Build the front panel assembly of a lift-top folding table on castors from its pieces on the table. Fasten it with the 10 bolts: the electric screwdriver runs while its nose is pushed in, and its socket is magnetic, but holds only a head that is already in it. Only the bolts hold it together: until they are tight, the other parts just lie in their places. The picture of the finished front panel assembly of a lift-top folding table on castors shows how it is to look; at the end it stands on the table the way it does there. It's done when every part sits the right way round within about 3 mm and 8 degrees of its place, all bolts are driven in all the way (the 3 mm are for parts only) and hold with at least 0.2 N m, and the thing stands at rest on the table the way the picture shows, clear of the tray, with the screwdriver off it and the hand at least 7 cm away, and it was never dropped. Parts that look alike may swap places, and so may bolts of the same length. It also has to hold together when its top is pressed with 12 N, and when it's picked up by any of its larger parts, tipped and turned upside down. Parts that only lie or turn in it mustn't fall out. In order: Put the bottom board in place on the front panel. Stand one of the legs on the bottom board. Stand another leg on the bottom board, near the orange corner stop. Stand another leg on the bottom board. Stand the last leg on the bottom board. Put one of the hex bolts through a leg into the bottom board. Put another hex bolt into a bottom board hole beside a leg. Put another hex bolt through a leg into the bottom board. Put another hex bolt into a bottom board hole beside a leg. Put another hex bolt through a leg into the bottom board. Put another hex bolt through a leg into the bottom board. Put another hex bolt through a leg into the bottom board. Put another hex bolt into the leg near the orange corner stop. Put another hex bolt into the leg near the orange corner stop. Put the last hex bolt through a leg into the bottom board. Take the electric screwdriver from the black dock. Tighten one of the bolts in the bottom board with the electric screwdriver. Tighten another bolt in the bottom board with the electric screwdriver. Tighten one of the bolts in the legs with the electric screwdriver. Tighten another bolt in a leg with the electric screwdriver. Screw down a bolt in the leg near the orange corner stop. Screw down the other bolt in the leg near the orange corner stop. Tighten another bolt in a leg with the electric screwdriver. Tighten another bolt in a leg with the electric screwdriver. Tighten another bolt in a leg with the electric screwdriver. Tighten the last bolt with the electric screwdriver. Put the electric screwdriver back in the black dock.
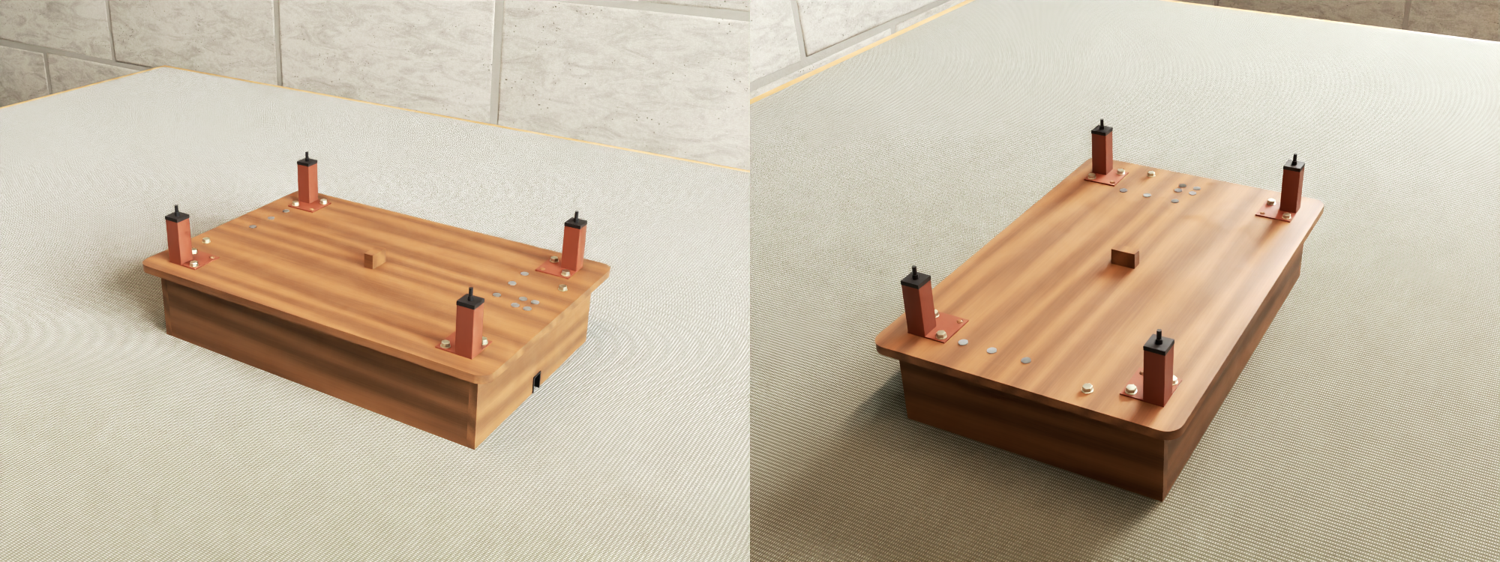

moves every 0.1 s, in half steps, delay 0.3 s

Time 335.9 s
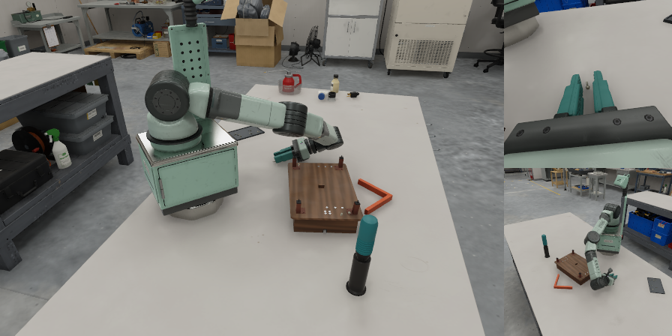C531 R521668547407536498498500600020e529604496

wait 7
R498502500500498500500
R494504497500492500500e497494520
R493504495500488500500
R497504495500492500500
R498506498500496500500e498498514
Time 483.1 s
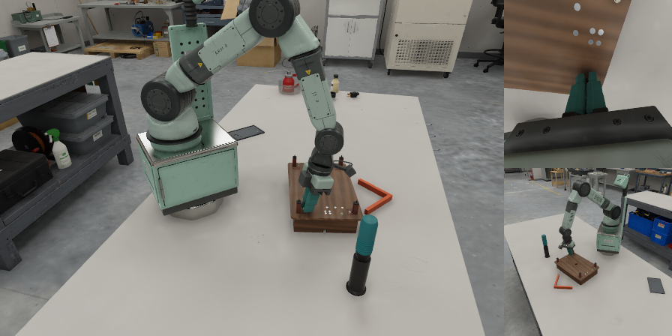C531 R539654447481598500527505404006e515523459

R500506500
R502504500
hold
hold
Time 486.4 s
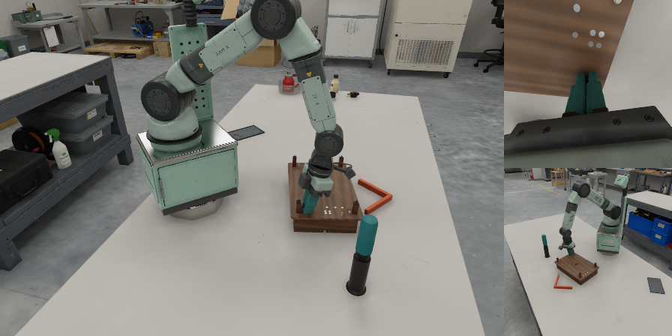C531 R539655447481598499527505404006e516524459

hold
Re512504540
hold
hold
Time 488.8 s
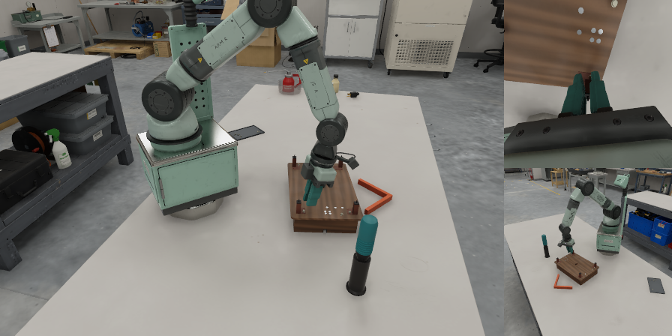C531 R540648448481598500527505404013e514520466

hold
hold
hold
hold
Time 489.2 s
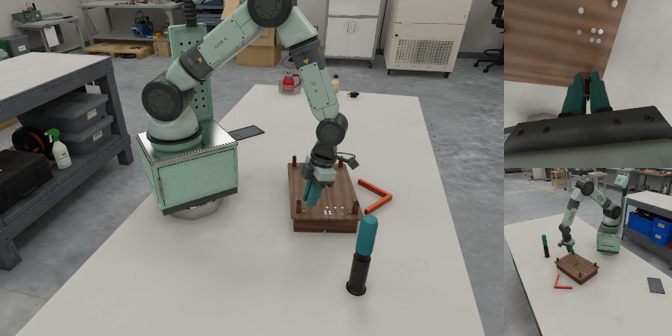C531 R540648448481598500527505404013e514520466

hold
hold
hold
hold
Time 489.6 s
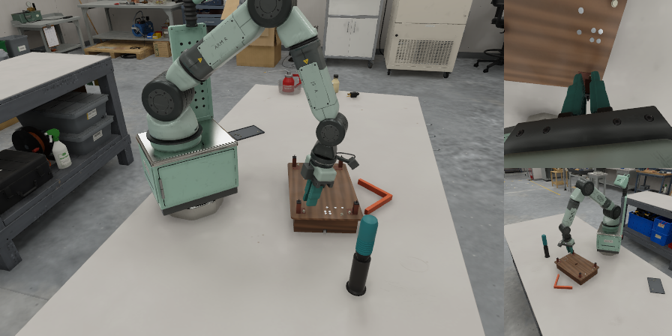C531 R540648448481598500527505404013e514520466

hold
hold
hold
hold
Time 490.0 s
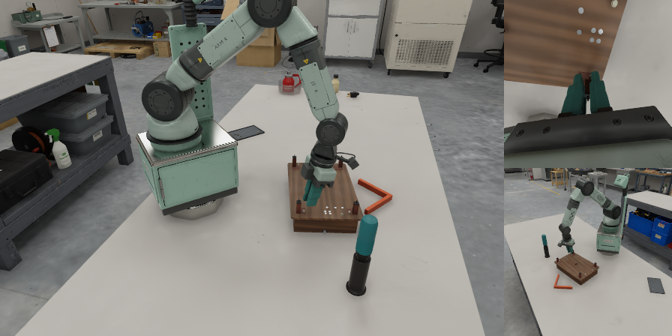C531 R540648448481598500527505404013e514520466

hold
hold
hold
hold
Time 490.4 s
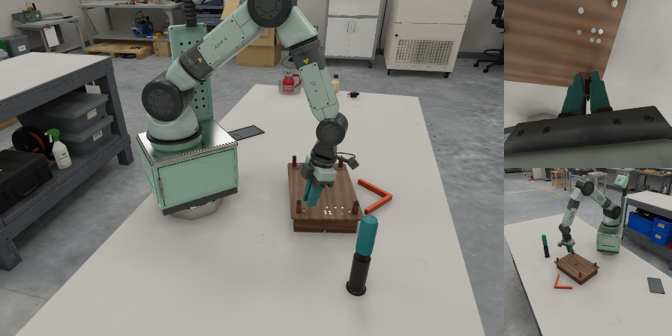C531 R540648448481598500527505404013e514520466

hold
hold
hold
hold
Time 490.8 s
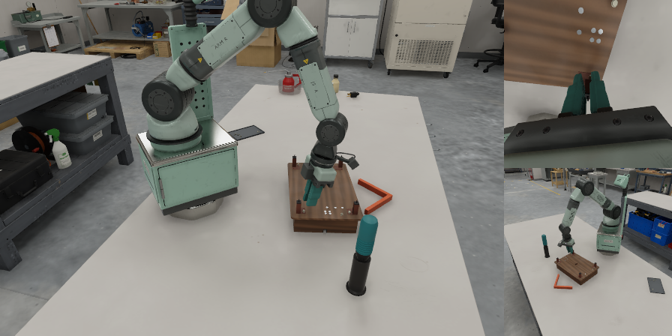C531 R540648448481598500527505404013e514520466

hold
hold
hold
hold
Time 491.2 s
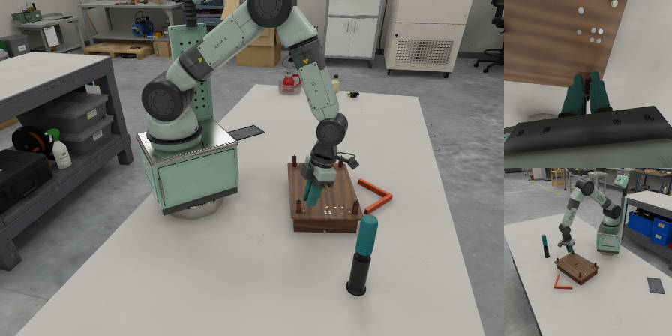C531 R540648448481598500527505404013e514520466

hold
hold
hold
hold
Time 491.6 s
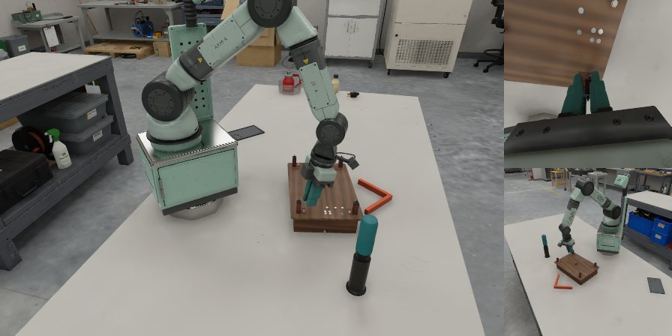C531 R540648448481598500527505404013e514520466

hold
hold
hold
hold
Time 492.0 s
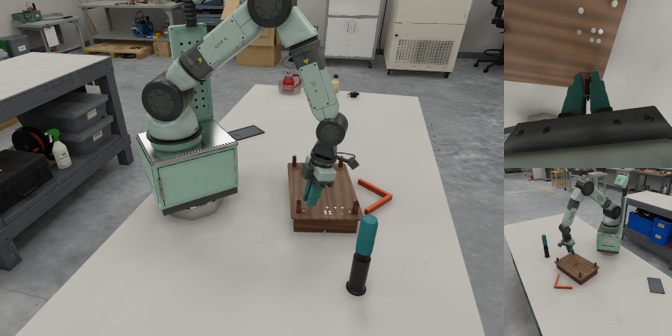C531 R540648448481598500527505404013e514520466

hold
hold
hold
hold
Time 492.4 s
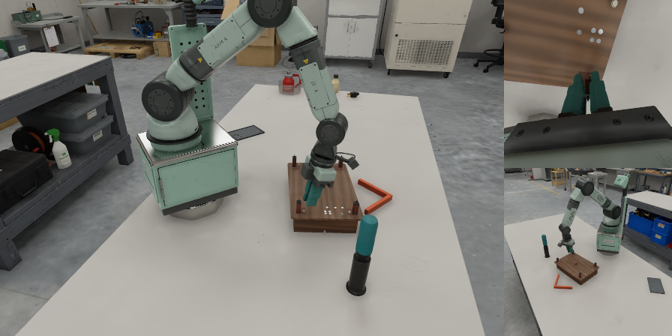C531 R540648448481598500527505404013e514520466

hold
hold
hold
hold
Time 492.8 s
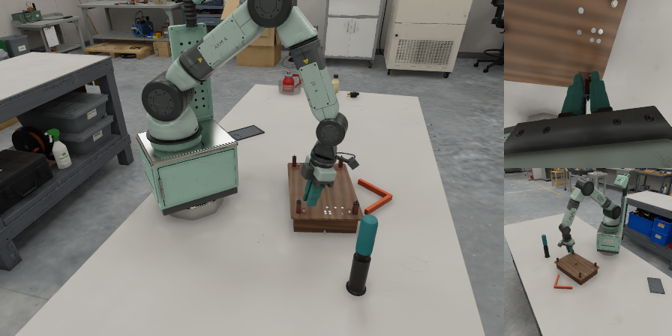C531 R540648448481598500527505404013e514520466

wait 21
Re503500509
Re507504530
Re512508549
Re513512557
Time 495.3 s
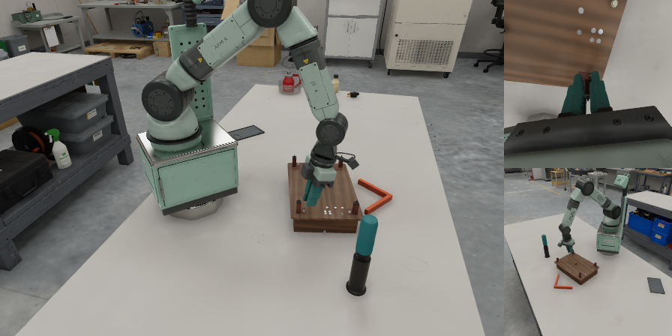C531 R540648448482598500527505404013e514520467

Re515516559
Re515520559
Re514524561
Re514528563
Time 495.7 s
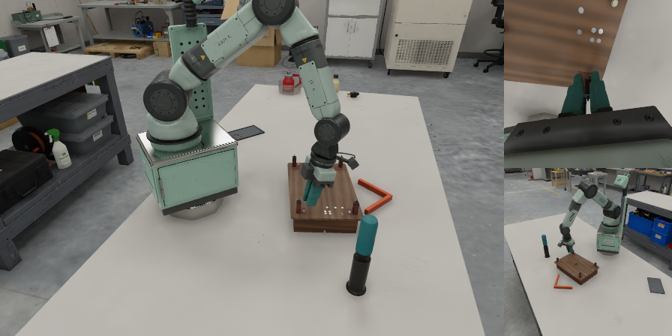C531 R540648448481598500527505404013e517522479

Re514534565
Re514540565
R500496502e510540562
R499482506500496498500
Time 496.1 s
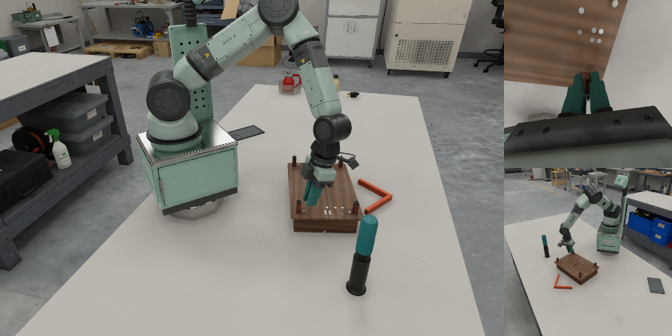C531 R540648448481598500527505404013e519527489

R495468515505486495500e479472515
R487464542514464490500
R477470569520444487500
R469486588525426486500
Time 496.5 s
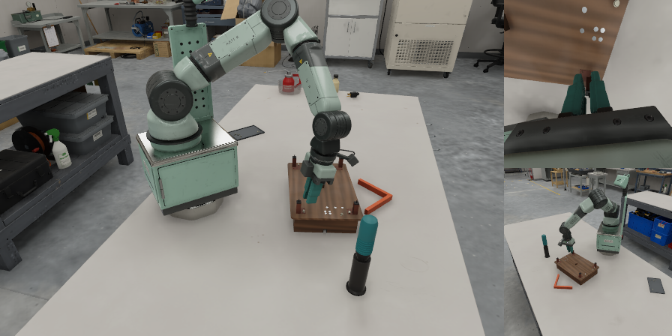C531 R540644450483599500532506406013e519530501

R466504600526416488500
R463512603520412491500
R466512600509416493500
R467512600502414490500e468482537
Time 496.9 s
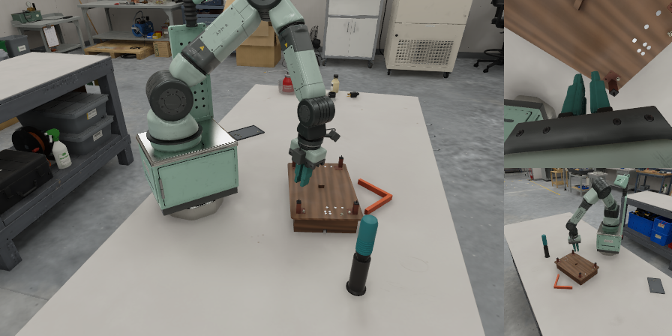C531 R534641468491599511577514437013e509516498

R467512600498414488500
R468512598499416484500
R470512598499416482500e474482510
R472512599497420479500e487488494
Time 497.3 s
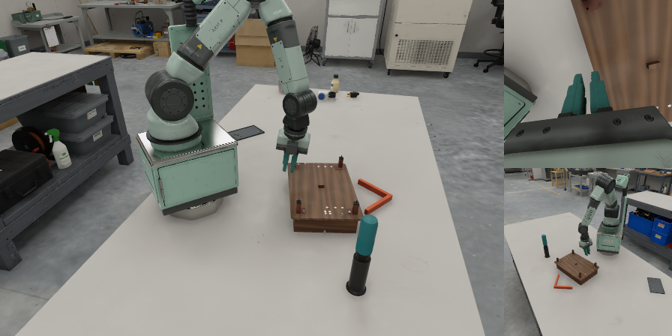C531 R526644490491599507600509497013e502511504

R471512603500420476500
R471512603504418476500
R471510603506418477500
R468510606508420475500
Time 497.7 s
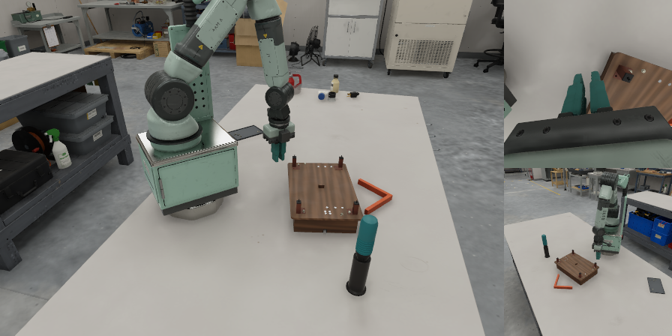C531 R520646510502600504586496551013e499509505

R465512606510420475500
R465512604512420476500
R463512603514418476500
R458512607518418477500
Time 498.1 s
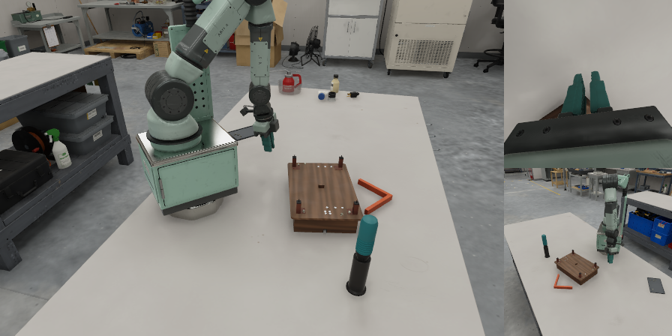C531 R513649536517597516529479593013e501512509

R456510606520418479500
R452510606519416481500
R453510602517416483500
R455512600513416480500
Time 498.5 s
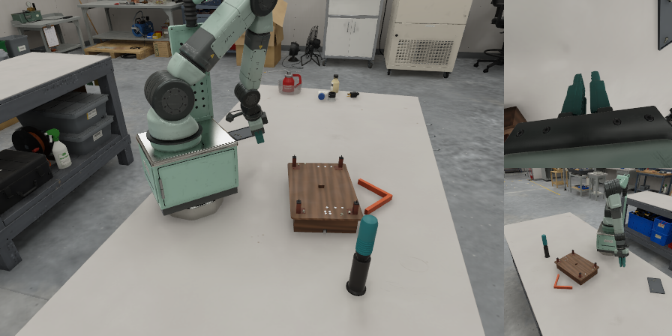C531 R504651560517590540465468588013e505520516

R455512600509414479500
R459512591506420477500
R464512581505426472500
R470514572507434471500
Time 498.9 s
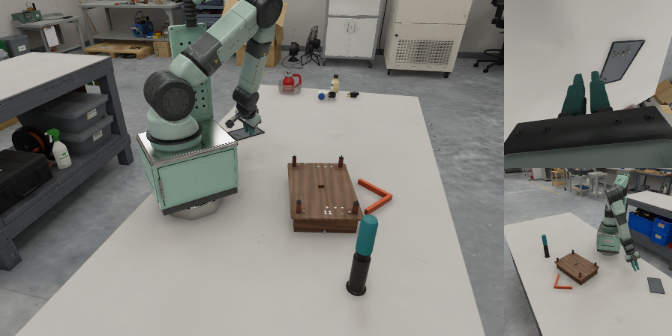C531 R493653583499584554415471543013e507528523

R476516559506448475500
R479518551508456477500
R487514530506474487500
R494506511503490494500
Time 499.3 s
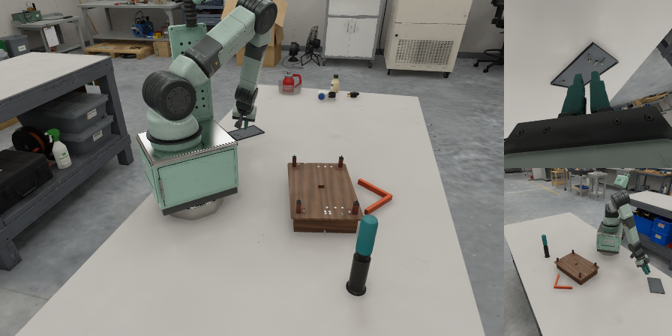C531 R486656599489583554401490495013e503534534

R500500502
hold
hold
hold
